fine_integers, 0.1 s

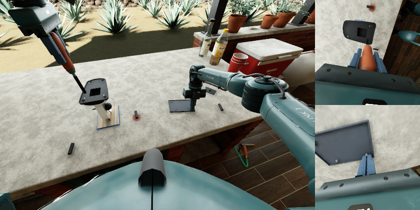R 562 -215 23, -27 -1 -96, 5 -100 0, 2. L 477 278 370, 1 -1 -100, -98 -18 -1, 34. Base. Camera 109 -2 534, 68 -2 -73, -3 -100 0
56178,-21470,2268,31026,735,-4308,188,47730,27819,37010,24125,-20067,214,3399,0,0,0

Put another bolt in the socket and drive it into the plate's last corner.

56181,-21227,4073,31523,1707,-4324,0,48433,24600,37910,22565,-21793,209,5,-1,1,-1
